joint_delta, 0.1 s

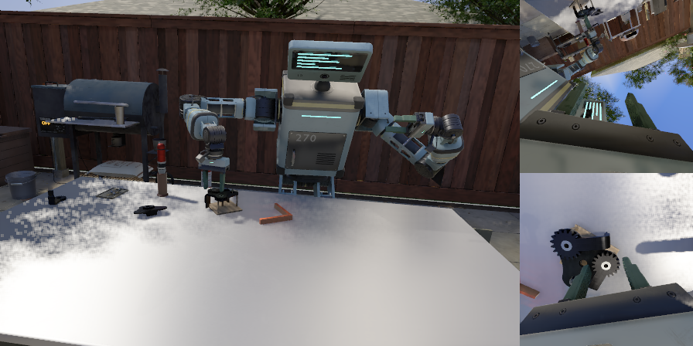R joints 136 84 -122 118 -95 77 50, 394 -436 82, 0 0 -100, -27 -96 0, 57. L joints 58 46 -2 112 133 -74 99, 439 214 369, 0 -100 0, 82 0 58, 72. Torso joints 390. Base. Camera 1684 -258 522, -96 0 -28, -1 100 5

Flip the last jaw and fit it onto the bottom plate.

R517507524498520537482500 B500500500
